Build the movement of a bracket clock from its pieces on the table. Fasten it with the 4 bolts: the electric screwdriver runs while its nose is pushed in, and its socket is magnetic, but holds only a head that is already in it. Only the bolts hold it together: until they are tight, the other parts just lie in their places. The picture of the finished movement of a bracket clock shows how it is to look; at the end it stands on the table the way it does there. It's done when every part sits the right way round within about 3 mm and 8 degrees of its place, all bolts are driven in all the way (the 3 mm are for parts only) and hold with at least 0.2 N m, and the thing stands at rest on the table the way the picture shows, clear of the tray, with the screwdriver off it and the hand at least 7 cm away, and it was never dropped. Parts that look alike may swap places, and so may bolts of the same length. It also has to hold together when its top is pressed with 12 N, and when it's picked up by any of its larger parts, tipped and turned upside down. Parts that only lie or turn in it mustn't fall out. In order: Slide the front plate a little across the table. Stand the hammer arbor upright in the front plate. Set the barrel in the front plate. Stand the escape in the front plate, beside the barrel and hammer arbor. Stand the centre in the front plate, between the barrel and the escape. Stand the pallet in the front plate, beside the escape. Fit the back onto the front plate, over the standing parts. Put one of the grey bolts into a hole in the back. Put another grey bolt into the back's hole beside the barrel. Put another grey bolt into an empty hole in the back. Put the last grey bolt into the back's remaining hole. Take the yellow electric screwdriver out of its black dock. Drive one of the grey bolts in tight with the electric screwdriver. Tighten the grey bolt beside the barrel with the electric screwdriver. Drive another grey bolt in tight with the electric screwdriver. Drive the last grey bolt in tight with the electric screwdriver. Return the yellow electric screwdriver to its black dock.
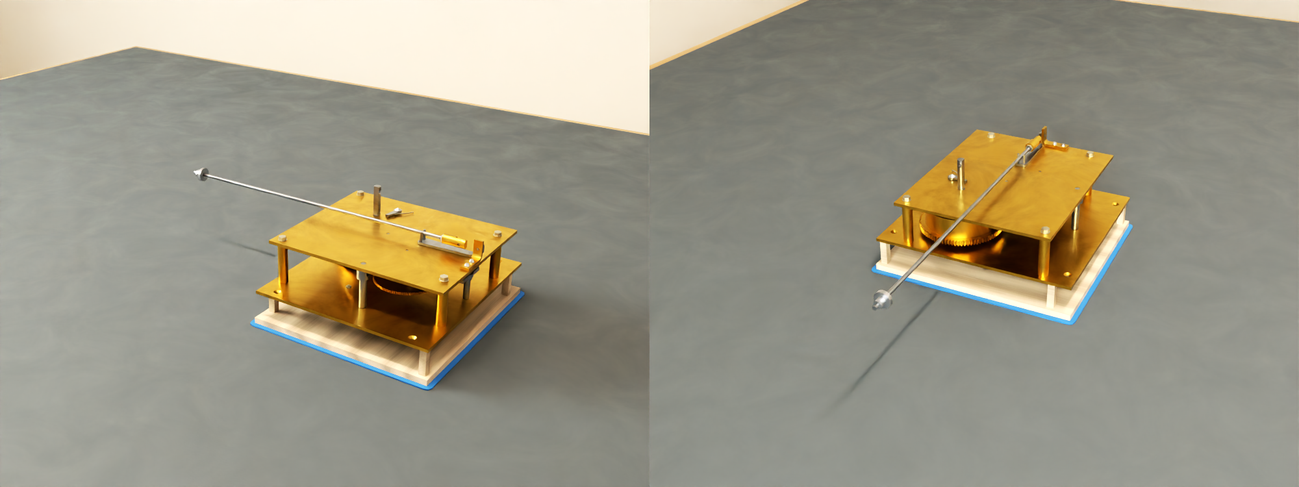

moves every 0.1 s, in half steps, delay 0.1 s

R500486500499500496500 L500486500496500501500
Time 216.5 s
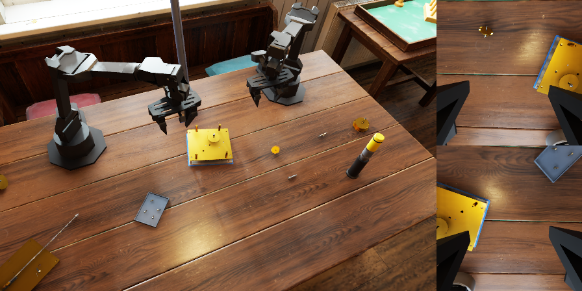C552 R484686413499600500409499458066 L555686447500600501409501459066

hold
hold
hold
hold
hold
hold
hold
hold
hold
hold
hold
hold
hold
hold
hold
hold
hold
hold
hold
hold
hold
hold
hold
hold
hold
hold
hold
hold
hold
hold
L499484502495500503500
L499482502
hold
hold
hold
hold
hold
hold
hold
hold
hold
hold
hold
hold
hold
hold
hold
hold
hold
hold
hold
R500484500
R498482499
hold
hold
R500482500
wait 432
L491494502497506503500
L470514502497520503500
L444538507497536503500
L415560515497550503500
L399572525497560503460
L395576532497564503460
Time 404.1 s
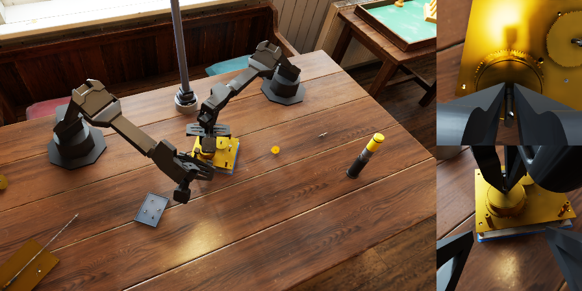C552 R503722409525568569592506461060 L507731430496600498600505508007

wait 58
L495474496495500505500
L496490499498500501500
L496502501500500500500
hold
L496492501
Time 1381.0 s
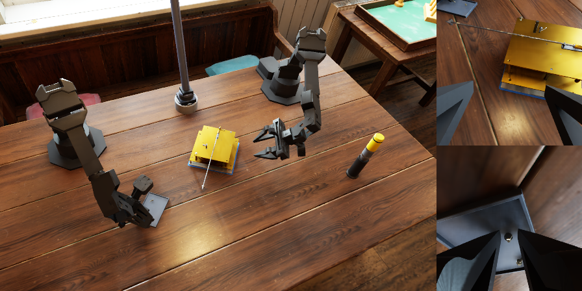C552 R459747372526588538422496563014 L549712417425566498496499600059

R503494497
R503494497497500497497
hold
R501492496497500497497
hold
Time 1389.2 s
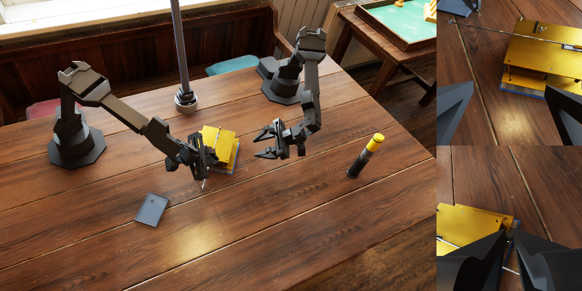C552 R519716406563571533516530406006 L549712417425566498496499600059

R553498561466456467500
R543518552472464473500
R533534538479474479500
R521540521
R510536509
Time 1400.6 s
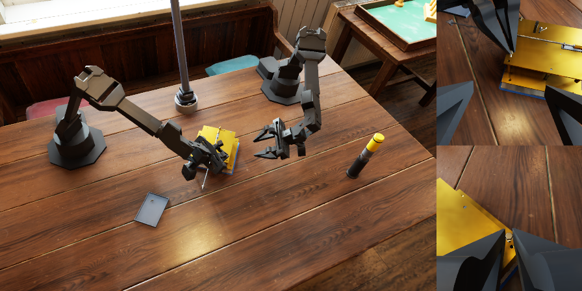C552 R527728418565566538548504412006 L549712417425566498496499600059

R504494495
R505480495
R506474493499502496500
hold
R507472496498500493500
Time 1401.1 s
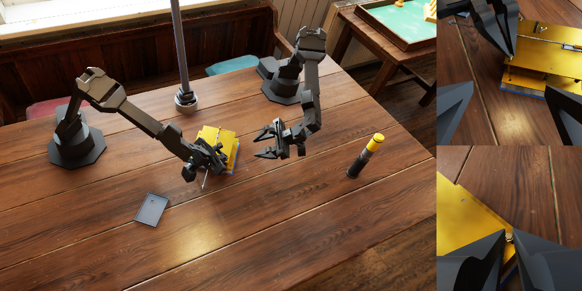C552 R527730418564566538548505412006 L549712417425566498496499600059

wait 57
R507474496
hold
hold
hold
hold
hold
hold
hold
hold
hold
hold
hold
hold
hold
hold
hold
hold
hold
R509474492498502493500
R511474491
hold
hold
hold
hold
hold
hold
hold
hold
hold
hold
R509476490
R510474488498502493500
hold
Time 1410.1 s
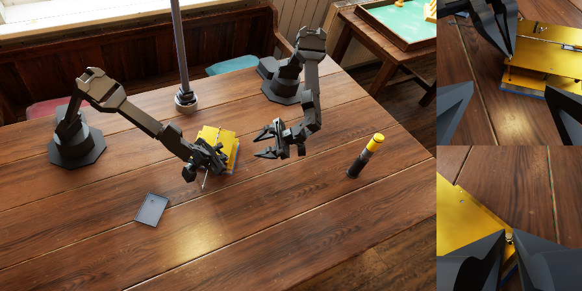C552 R527729418564566538548504412006 L549712417425566498496499600059

hold
hold
R509474496
hold
hold
R509474496
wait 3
R509480498499500496500
R509486498
R506488500501500498500
hold
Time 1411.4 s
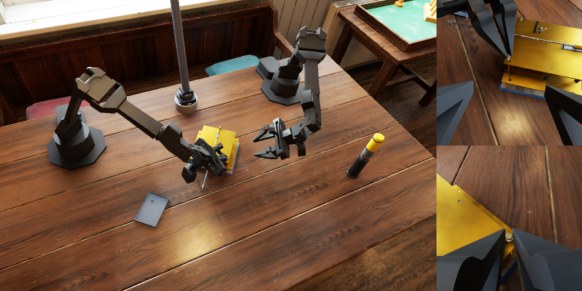C552 R527730417565566538547504412006 L549712417425566498496499600059

R507480498499500496500
R507472496498500493500
R507470496
hold
hold
hold
hold
hold
R507478498
R506488500499500498500
R504492501
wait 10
R505490504501498498500
R505492504
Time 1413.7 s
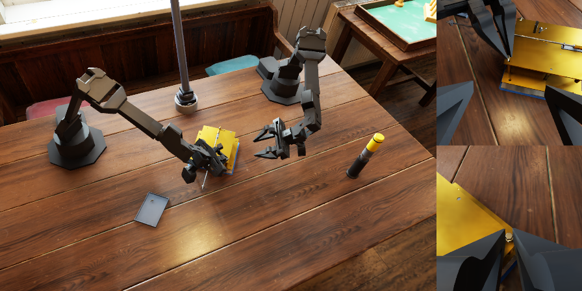C552 R527730417564567538547504412006 L549712417425566498496499600059

hold
hold
hold
hold
hold
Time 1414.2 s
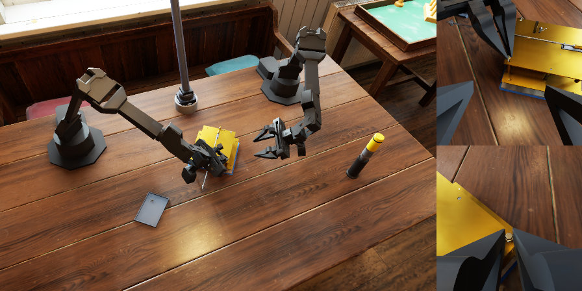C552 R527730417564567538548504412006 L549712417425566498496499600059

hold
hold
hold
hold
hold
hold
R504492501
hold
hold
hold
hold
hold
hold
hold
hold
hold
hold
hold
R503490503
hold
hold
hold
hold
hold
hold
hold
hold
hold
hold
R503492505
R505492505501498498500
R504492507
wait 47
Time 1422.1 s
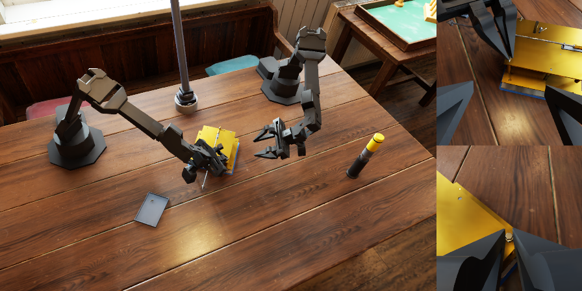C552 R527731417564567539548505412006 L549712417425566498496499600059

hold
hold
hold
hold
hold
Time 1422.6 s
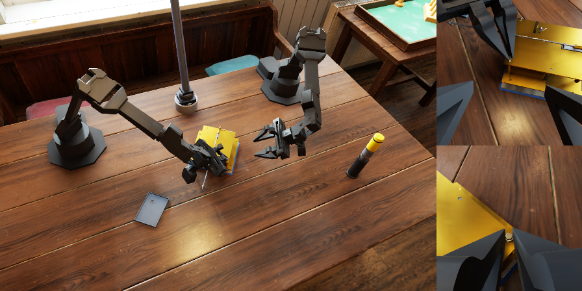C552 R527731417564567539548505412006 L549712417425566498496499600059

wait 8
R503488503
R506472502497498495500
R509452498498500493500
R511454499497498495500
R512462501499496498500
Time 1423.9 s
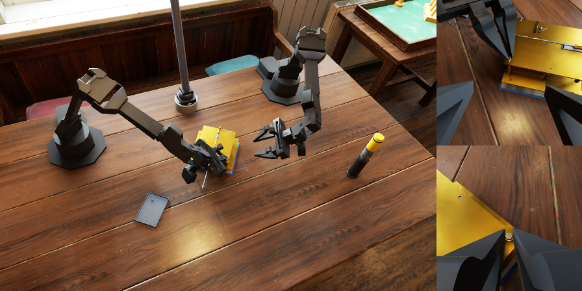C552 R527731417564567538548505412006 L549712417425566498496499600059

R512468501497494497500
hold
R508476502
R506476502
R506474502499500496500
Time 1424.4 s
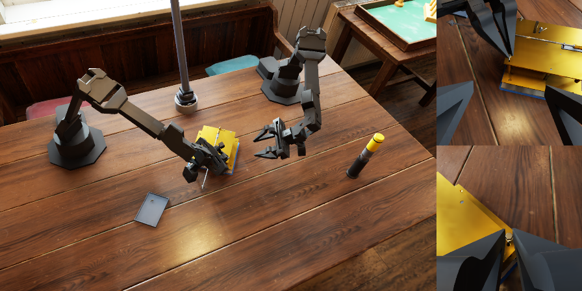C552 R528729417562568539550504413006 L549712417425566498496499600059

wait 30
R506474500
hold
hold
hold
hold
hold
hold
hold
hold
hold
hold
hold
hold
hold
hold
hold
hold
R504478499
R502486499499500496500
R501492498501500498500
hold
R501490498
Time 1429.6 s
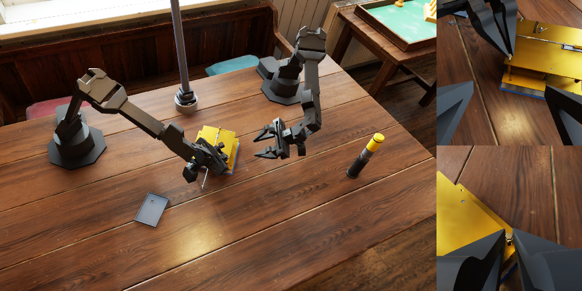C552 R528729417562568540550505414006 L549712417425566498496499600059

R502484499501500496500
R502480499499500496500
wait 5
R502482499
R501490496501502498500
R501494496
R501496496
R501492496
R503484497
R503478497499502496500
hold
hold
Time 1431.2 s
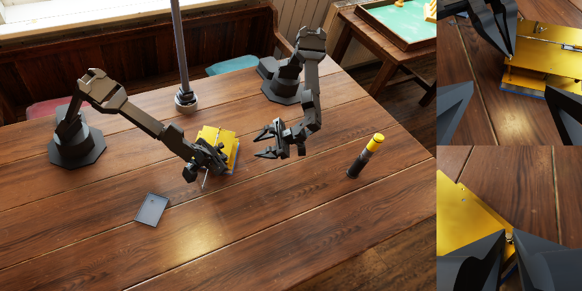C552 R527729418561568540550505414006 L549712417425566498496499600059

R504476495
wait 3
R504476493
R505476491
R505476489498502493500
hold
R505478495
R505478497499502496500
hold
R504478499
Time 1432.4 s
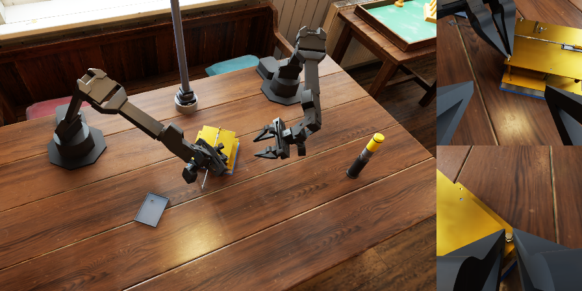C552 R527729417562568539550505413006 L549712417425566498496499600059

hold
hold
hold
hold
hold
R506478502
hold
hold
hold
R504476499
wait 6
R506484500
R506494502499500498500
R505498504
hold
R505496504501500498500
hold
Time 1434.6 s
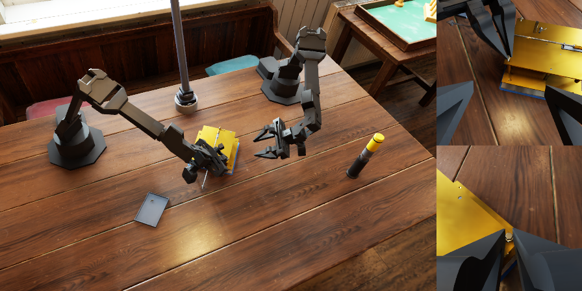C552 R527730417562568539549505413006 L549712417425566498496499600059

hold
hold
hold
hold
hold
hold
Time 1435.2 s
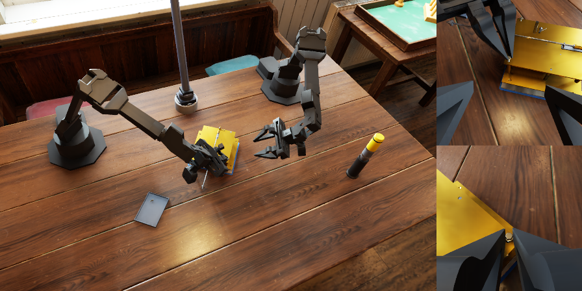C552 R528730417562568539549505413006 L549712417425566498496499600059

hold
R502492501
R501492498
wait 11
R500492500502498499500
hold
hold
hold
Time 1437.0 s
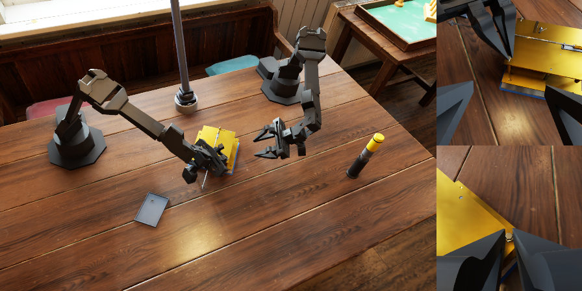C552 R527731417562568540550506414006 L549712417425566498496499600059

hold
hold
hold
hold
hold
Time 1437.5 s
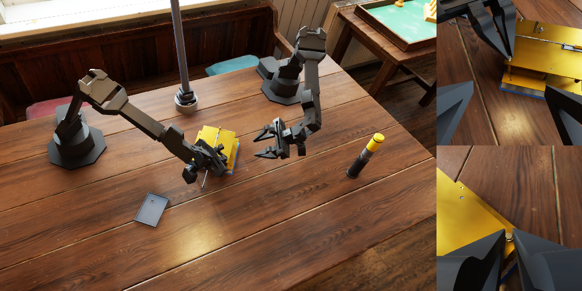C552 R527731417562568540550506414006 L549712417425566498496499600059

hold
hold
R503490497499500498500
R505492497
hold
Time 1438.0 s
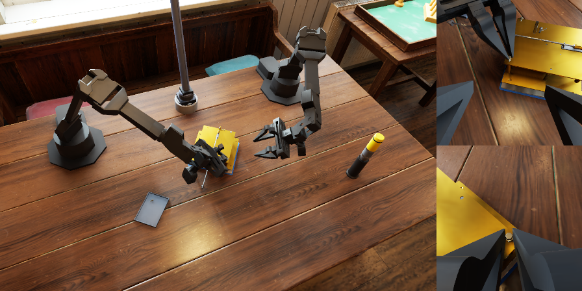C552 R527731417561568540550506414006 L549712417425566498496499600059

hold
hold
hold
hold
hold
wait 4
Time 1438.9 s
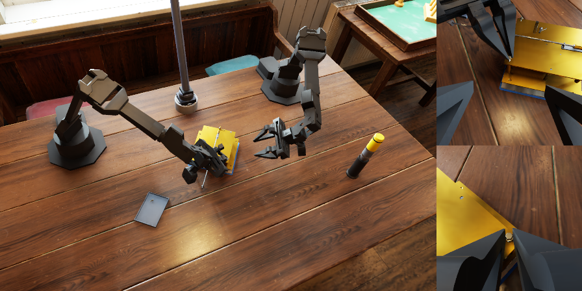C552 R527731417561568540550506414006 L549712417425566498496499600059

R503492497
R502496494498500499500
R500500494
hold
hold
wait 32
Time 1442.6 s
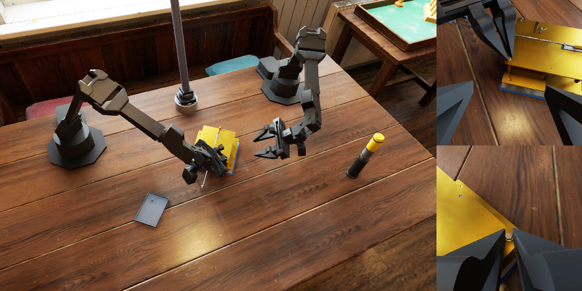C552 R527731417561568541550506414006 L549712417425566498496499600059

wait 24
R500498494498502499509
hold
hold
hold
R499498496
hold
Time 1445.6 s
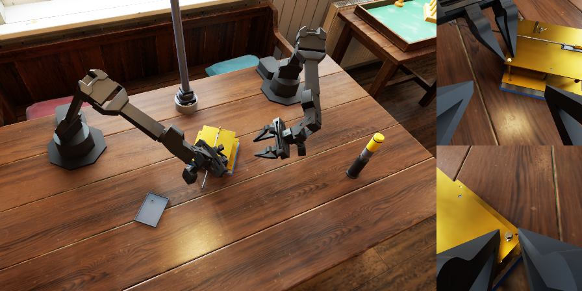C552 R527731417561568540550506413015 L549712417425566498496499600059

hold
hold
hold
hold
hold
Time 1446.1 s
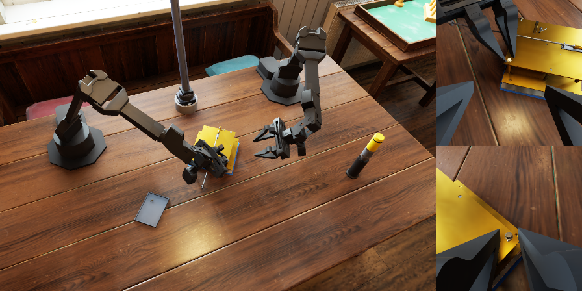C552 R527731417562568540549506413015 L549712417425566498496499600059

hold
hold
hold
hold
hold
hold
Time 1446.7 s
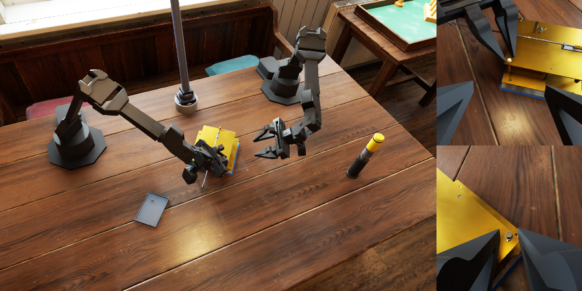C552 R527731417562568540549506413015 L549712417425566498496499600059

hold
hold
hold
hold
hold
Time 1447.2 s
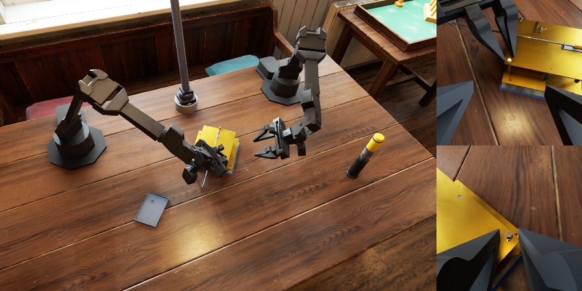C552 R527731417562568540549506413015 L549712417425566498496499600059

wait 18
R495468490499500498500
R490426483498500493500
R481386478496498493500
R476350476491496493503
R457360484484492506503
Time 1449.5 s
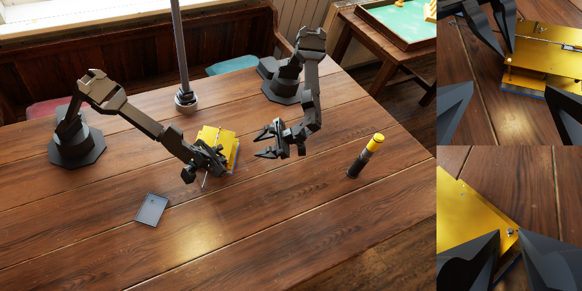C552 R525728416560569541550508413015 L549712417425566498496499600059

R433402495475486522496
R416452495471484537500
R412486487466484545500
R412502475465490548500
R412506460463494550500
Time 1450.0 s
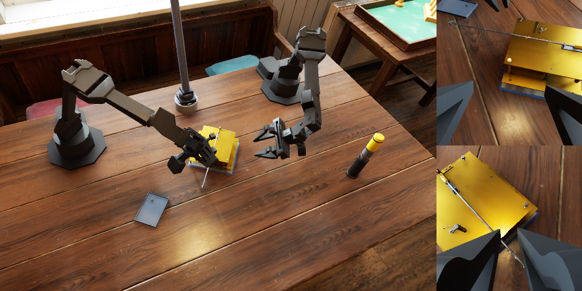C552 R514717414545581537553508416014 L549712417425566498496499600059

R412500450461500549500
R414494444458502546500
R417496441458506546500
R418500437457508548500
R421500434457510548500
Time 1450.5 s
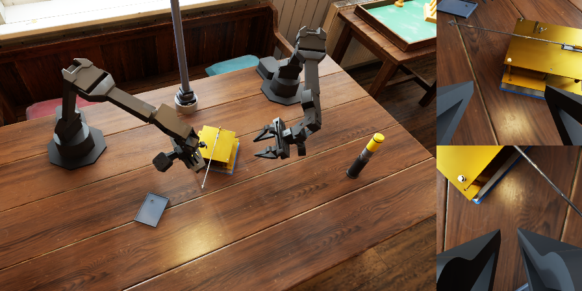C552 R494725405505599513550509414014 L549712417425566498496499600059

R422500430457512548500
R424508431457512548500
R424514432457512548500
R431528443464508540500
R440540454476506526500
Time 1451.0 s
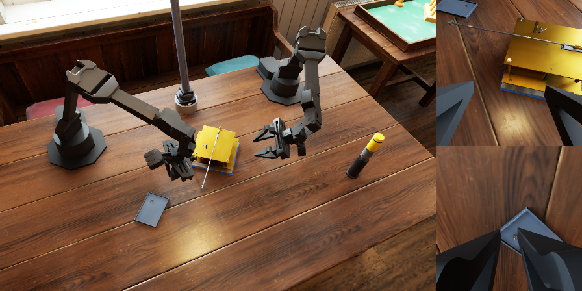C552 R478728392471595487541499409014 L549712417425566498496499600059

R455544468486502513500
R469542477
R482530484
R492516491498500499500
R499500496
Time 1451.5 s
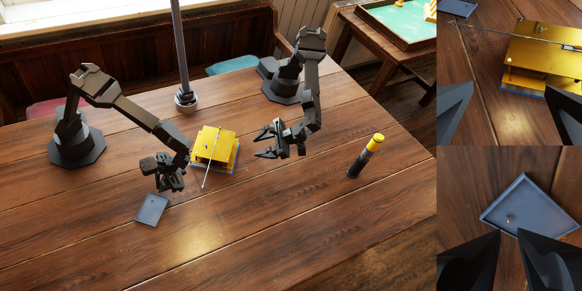C552 R469736386460589478539495408014 L549712417425566498496499600059

R503488497499500498500
R505484497497500495500
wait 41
R500494494499500498500
R491512489498504499500
R482530484
R476542481498506499500
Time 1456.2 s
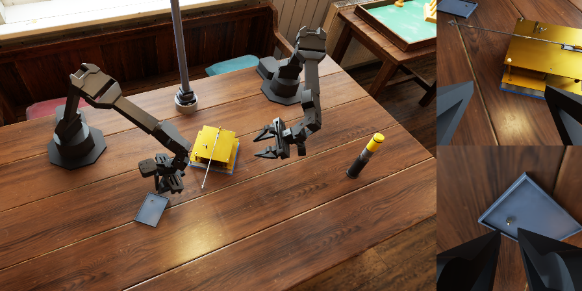C552 R468738385459589478538495408014 L549712417425566498496499600059

R476540483498506499500
R479532486498506499500
R486520490
hold
R500498494
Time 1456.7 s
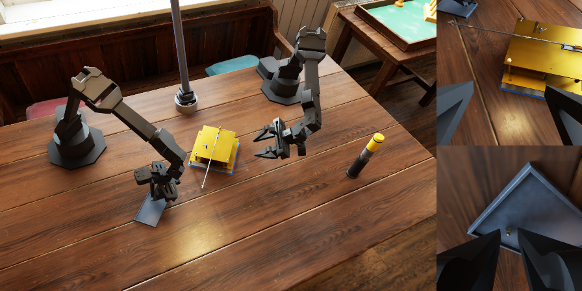C552 R464745383458588479535495407014 L549712417425566498496499600059

R505490495499500496500
R507486496
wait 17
R505492495
R505498495499500498500
hold
hold
R505492495
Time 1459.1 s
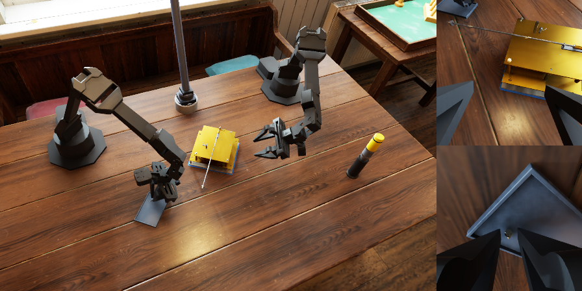C552 R464746383458588480535495407014 L549712417425566498496499600059

R507486496497500495500
hold
hold
hold
hold
hold
hold
R503492497499500498500
R499502498500500500500
R499506498499500502500
hold
R499502498
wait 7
R501496496498500499496
R503492497499500498500
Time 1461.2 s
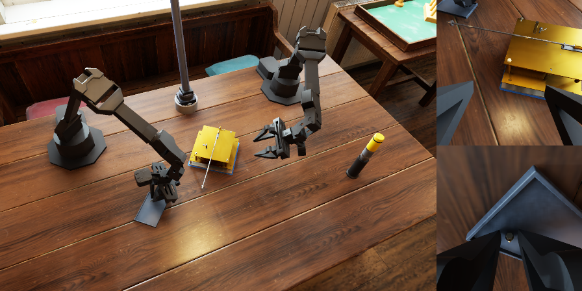C552 R463747383457588480535496407014 L549712417425566498496499600059

R503490497
R503490497499500496497
hold
hold
R503490497499500496497
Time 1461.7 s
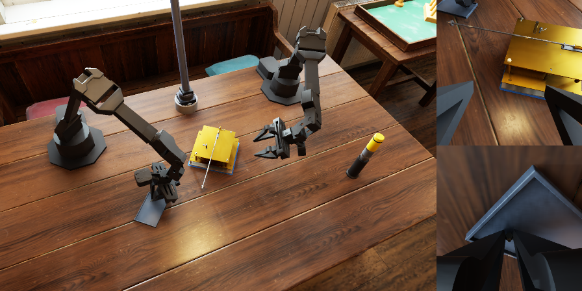C552 R463747383457588479536495407007 L549712417425566498496499600059

hold
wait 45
R505482497
R507452496498500493500
R516418501499498489500
R534388518507492477500
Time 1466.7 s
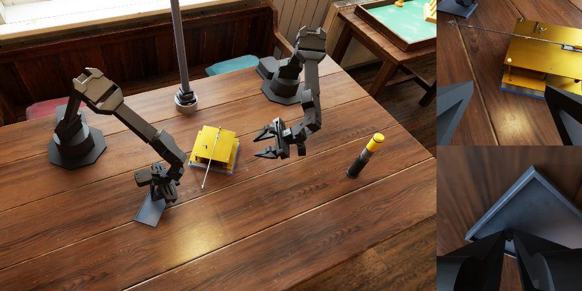C552 R463747383457588479536495407006 L549712417425566498496499600059

R556376543515486463500
R573384571522478452500
R582396590527472448500
R589412604532468445500
R589422611536466446500
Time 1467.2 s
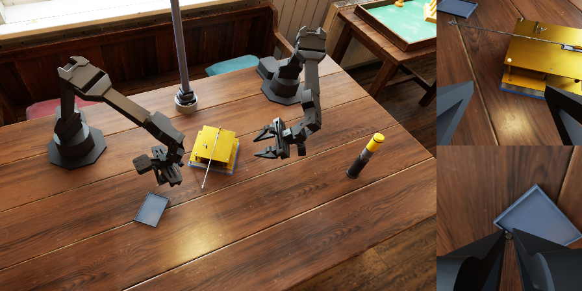C552 R471731392475596487545500411006 L549712417425566498496499600059

R585434616540466449500
R582440619541466451500
R580438621541466451500
R579432623539466451500
R578426622538468448500
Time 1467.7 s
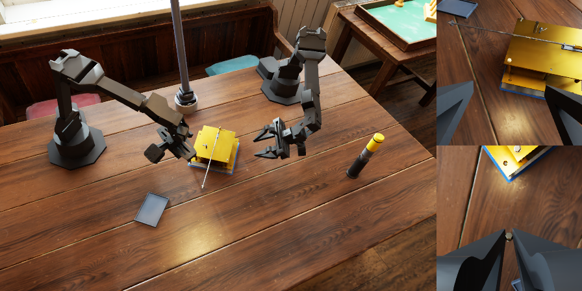C552 R486723415504599514566508425006 L549712417425566498496499600059

R577426624538470446500
R576436626540472449500
R574452627540474453500
R571478624543478460500
R567508617540482468500
